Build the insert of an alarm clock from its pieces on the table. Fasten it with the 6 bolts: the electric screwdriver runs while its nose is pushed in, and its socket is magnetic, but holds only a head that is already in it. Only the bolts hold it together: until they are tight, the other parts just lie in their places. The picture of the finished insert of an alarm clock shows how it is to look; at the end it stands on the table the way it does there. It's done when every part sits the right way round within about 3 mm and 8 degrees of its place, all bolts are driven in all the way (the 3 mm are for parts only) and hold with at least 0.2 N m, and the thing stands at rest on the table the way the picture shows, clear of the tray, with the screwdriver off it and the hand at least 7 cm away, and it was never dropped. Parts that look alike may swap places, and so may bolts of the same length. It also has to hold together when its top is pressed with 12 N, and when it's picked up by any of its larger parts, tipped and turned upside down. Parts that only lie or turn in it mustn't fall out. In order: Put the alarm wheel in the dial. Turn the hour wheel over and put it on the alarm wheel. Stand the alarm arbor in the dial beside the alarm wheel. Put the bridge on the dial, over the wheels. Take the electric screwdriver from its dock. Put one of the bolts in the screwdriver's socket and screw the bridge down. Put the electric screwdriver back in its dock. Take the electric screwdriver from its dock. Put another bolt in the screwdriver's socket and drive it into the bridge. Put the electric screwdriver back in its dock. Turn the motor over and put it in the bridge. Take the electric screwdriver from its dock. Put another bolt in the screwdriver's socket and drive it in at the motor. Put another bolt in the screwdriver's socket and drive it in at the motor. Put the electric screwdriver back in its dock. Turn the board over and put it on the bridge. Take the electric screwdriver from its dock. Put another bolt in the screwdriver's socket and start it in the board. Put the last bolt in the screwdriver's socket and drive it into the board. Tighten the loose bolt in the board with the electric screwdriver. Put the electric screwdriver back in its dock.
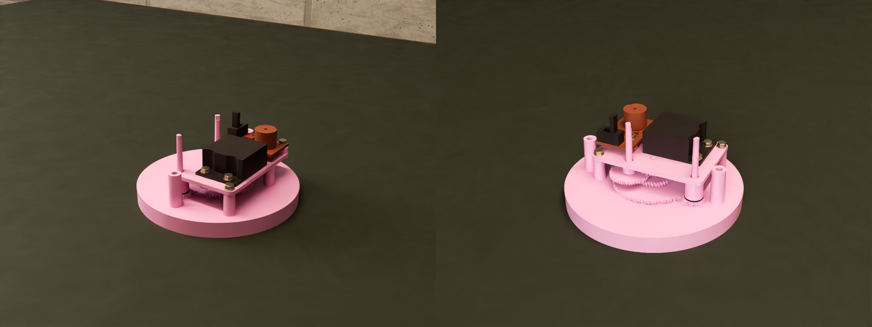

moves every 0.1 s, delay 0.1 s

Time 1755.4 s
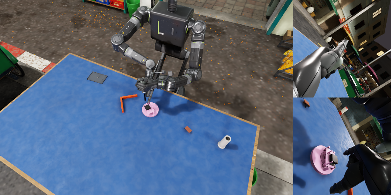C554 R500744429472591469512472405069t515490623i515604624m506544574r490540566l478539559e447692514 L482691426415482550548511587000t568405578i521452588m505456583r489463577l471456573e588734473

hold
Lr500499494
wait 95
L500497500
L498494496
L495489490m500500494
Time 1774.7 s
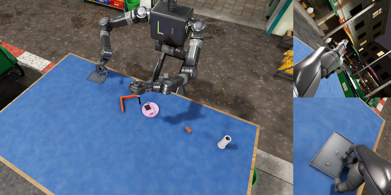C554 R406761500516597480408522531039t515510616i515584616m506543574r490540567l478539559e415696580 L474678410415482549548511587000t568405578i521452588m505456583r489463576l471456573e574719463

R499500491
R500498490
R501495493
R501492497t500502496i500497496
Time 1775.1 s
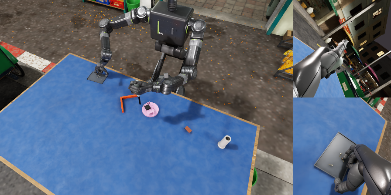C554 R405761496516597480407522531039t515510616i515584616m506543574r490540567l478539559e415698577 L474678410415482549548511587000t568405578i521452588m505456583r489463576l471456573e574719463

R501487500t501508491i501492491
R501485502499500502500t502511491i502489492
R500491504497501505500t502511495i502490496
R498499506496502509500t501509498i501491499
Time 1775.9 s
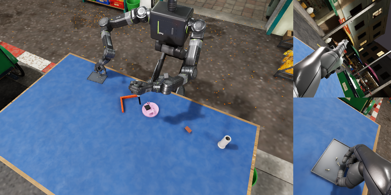C554 R402758499497596472406507533009t517529607i518564608m506543574r490540567l478539559e415697581 L474678410415482550548511587000t568405578i521452588m505456583r489463576l471456573e574719463

R497503506496502508500t500499498i501493497m500501499r500500498
R498502504498501506500t500507496i502487494m500500497r500500497l501500498
R500500502499500503500t502515492i504482490m500500497r500500497
Ri503488494m500500497r500500497l501500497
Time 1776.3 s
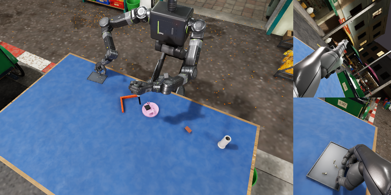C554 R401760501489594468406500534000t518536603i520551602m506543572r490540564l479539558e416698583 L474678410415482550548511587000t568405578i521452588m505456583r489463576l471456573e574719463

Rt500496503i498510506m500500502r500500502l500500502
Ri498511506m500500502r500500502l500500502
hold
Rm500500502r500500501l500500501
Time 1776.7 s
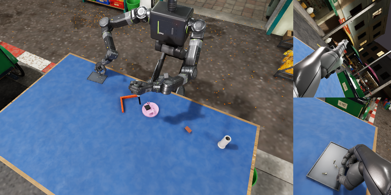C554 R401760501489594468406500534004t518533606i518561608m506543573r490540565l479539559e416698583 L474678410415482550548511587000t568405578i521452588m505456583r489463576l471456573e574719463

hold
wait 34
R501500500500502501500
R501502500500504501500
R501504499500506500500
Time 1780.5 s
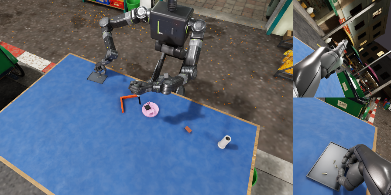C554 R401760501488594468407500536005t518532606i518562608m506543575r490540566l479539559e416699582 L474678410415482550548511587000t568405578i521452588m505456583r489463576l471456573e574719463

R500504499500507500500
R499504499500507500500
R500504499500507501500e501503490
R500504499500507501500
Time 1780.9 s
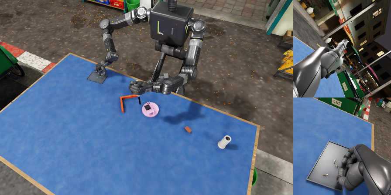C554 R400763500485594470411500545005t518532606i518562608m506543575r490540566l479539559e416701578 L474678410415482549548511587000t568405578i521452588m505456583r489463576l471456573e574719463

R500503498500507500500
R500503499500507500500
R500503499500506500500
R500502500500505500500
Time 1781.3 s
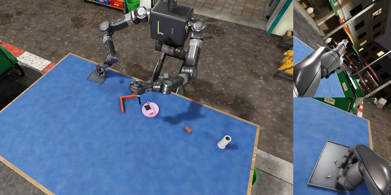C554 R399765500481594471416500554005t518532606i518562608m506543575r490540566l479539559e417703575 L474678410415482549548511587000t568405578i521452588m505456583r489463576l471456573e574719463

R501501500
hold
R501500500
hold
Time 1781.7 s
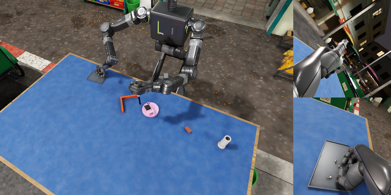C554 R399766499481594472417500556005t518532606i518562608m506543575r490540566l479539559e418704574 L474678410415482549548511587000t568405578i521452588m505456583r489463576l471456573e574719463

hold
R501499500
R501500500
hold
R501498500
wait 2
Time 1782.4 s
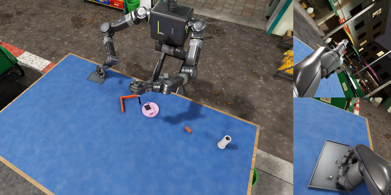C554 R399766499481594472417500556005t518532606i518562608m506543575r490540566l479539559e418704574 L474678410415482549548511587000t568405578i521452588m505456583r489463576l471456573e574719463

hold
hold
R501499501
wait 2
R502500501
R502501501t500502501i500498500
Rt500504500i501495500
Ri500495500
Rt499503500i500495500
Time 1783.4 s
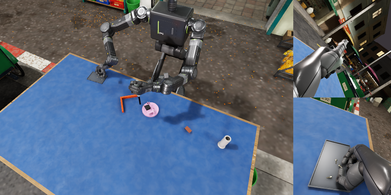C554 R399766499481594472417500556001t518535606i519558608m506543575r490540566l479539559e418704574 L474678410415482549548511587000t568405578i521452588m505456583r489463576l471456573e574719463

Ri500495500
hold
Rt500502500i501496500
hold
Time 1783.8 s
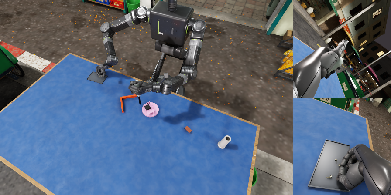C554 R399766499481594472417500556000t518537606i519553608m506543575r490540566l479539559e418704574 L474678410415482549548511587000t568405578i521452588m505456583r489463576l471456573e574719463

Rt500503500i500498500
Rt500503500
Rt500499500
R501499500t500501499i501497498m500500498r500500499l500500499
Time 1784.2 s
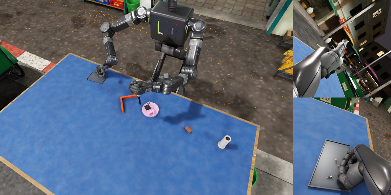C554 R399766499481594472417500556000t518539606i519552608m506543575r490540566l479539559e418704574 L474678410415482550548511587000t568405578i521452588m505456583r489463576l471456573e574719463

R501497500t500504498i501495497m500500497r500500497l500500497
R501494500t500505498i501495497m500500497l501500497
R501492501i501494497m500500497r500500497
R501491501t500506497m500500497r500500497l501501498
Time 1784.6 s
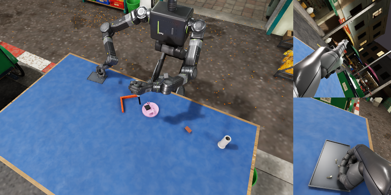C554 R399765499481594472417500556000t518538606i519551608m506543571r490540563l479539557e418703574 L474678410415482550548511587000t568405578i521452588m505456583r489463576l471456573e574719463

R501491501m500500497l500500498
Rm500500497r500500497l500500498
Rm500500497r500500497l500500498
Rm500500497l500501498
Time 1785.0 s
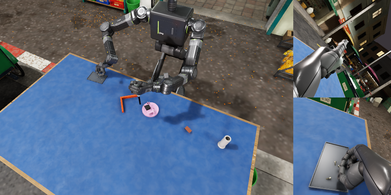C554 R399763499481594472417500556000t517538606i520551608m507543568r490540560l479540554e417703574 L474678410415482549548511587000t568405578i521452588m505456583r489463576l471456573e574719463

Rm500500497r500501498l500501498
Rm500500497r500501498l500501498
Rt501506497m500501498
Rr500501499l500501499
Rm500501499
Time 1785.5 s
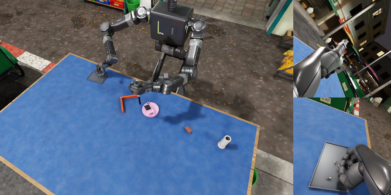C554 R399763499481594472417500556000t517538606i520551608m506545563r490542556l478542551e417703574 L474678410415482549548511587000t568405578i521452588m505456583r489463576l471456573e574719463

Rm500501499r500502499
hold
hold
hold
Rr499501500
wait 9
Ri501494496
hold
hold
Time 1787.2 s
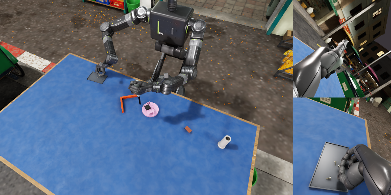C554 R399763499481594472417500556000t518539606i521551608m506545563r490543556l478542551e417703574 L474678410415482550548511587000t568405578i521452588m505456583r489463576l471456573e574719463

hold
Rt502505497
hold
hold
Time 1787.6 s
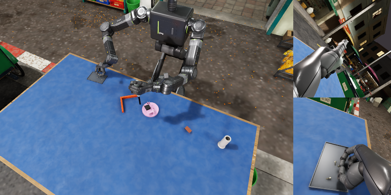C554 R399763499481594472417500556000t518538606i522551608m506545563r490543556l478542551e417703574 L474678410415482550548511587000t568405578i521452588m505456583r489463576l471456573e574719463

hold
hold
Ri499494495
hold
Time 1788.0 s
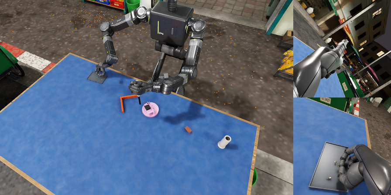C554 R399763499481594472417500556000t518538606i522551608m506545563r490543556l478542551e417703574 L474678410415482550548511587000t568405578i521452588m505456583r489463576l471456573e574719463

Rt500506498i498495497
Rt500505498
hold
Rt501505498i501495497
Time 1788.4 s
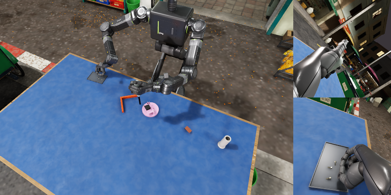C554 R399763499481594472417500556000t517540605i519550607m507545562r490543556l478542551e417703574 L474678410415482550548511587000t568405578i521452588m505456583r489463576l471456573e574719463

hold
hold
hold
R503495500498500501500 L501498502
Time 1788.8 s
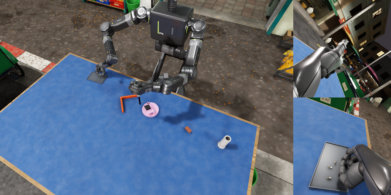C554 R399763499481594472417500556000t518540605i521550607m507545562r490543556l478542551e417703574 L474678410415482550548511587000t568405578i521452588m505456583r489463576l471456573e574719463

R506492500496499501500 L499498504
R508489500494499501500 L497498508500500499500
R510487500492498501500 L495497511500499499500
R511486500491498501500 L493496514500499499500
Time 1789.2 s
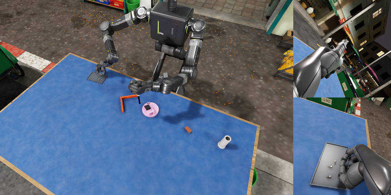C554 R401760499480592466417502555000t518540605i521550607m507545562r490543556l478542551e417702577 L473678412415482549548510587000t568405578i521452588m505456583r489463576l471456573e575720463

R512488500491498501500 L492496516500499499500
R512490500492498501500 L491497518501499499500
R512491500492498501500 L490499520501499499500
R511492500492498501500 L487498523501499498500
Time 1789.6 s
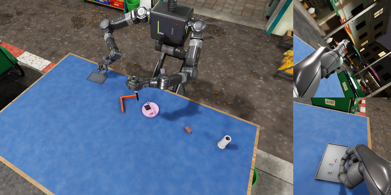C554 R406755498480587454415508552000t518540605i521550607m507545562r490543556l478542551e416701581 L469677419414482548547509588000t568405578i521453588m505456583r489463576l471456573e576722464

R511493500491497501500 L485497526501499498500
R511494500491497502500 L485496527501499498500
R512495500492498502500 L485497525501499498500e502496497
R512495500492498501500 L485497525500498498500e502494495
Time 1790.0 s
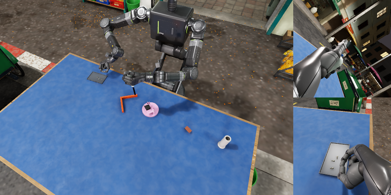C554 R410753498480580443413512548000t518540605i521550607m507545562r490543556l478542551e417700585 L462677429413484546546506589000t568405578i521453588m505456583r489463576l471456573e576721464

R512494500492498501500 L486498525e497499500
R512493500491498501500 L487497526501499499500
R512494501492498501500 L487497526502499498500
R512494501492498501500 L487496525
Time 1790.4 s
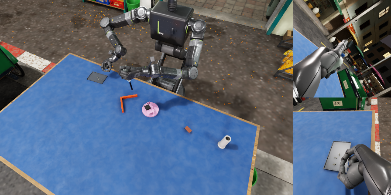C554 R415751497481572433411516544000t518540605i521550607m507545562r490543556l478542551e417700588 L456677439412485544544504590000t568405578i521453588m505456583r489463576l471456573e572724467

R512494501491498501500 L486496524501499498500
R512495500491497501500e504508509 L486496524501498498500
R512495499492497501500e507514510 L486497525e479508519
R512496498492498501500e509517510 L487497526501499499500e485504514
